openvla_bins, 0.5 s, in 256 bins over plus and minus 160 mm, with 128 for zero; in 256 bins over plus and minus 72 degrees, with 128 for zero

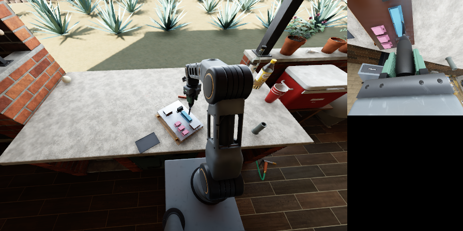R 119 -104 739, 10 70 71, 81 -47 35, 37. Base. Head -4 54. Camera 764, 0 -59 -81

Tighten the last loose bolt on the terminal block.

126 131 132 128 128 128 0 128 128 128 128 128
